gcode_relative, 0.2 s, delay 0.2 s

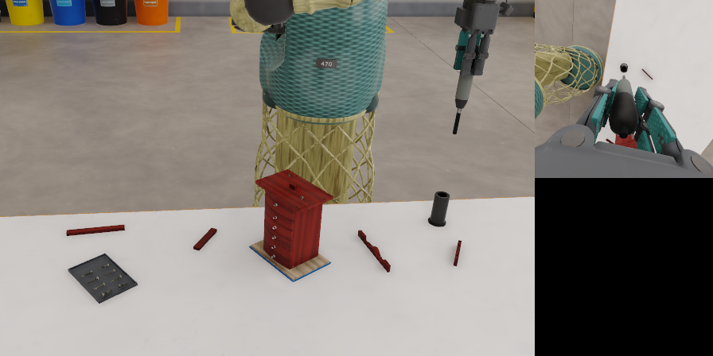R 482 317 443, 0 0 -100, 99 12 0, 30. Base. Camera 1823 -93 854, -87 -4 -49, -6 100 3

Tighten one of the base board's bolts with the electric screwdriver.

G91 G1 X-0.1 Y-0.4 Z1.5 A0.0 B0.0 C0.0 S20.4
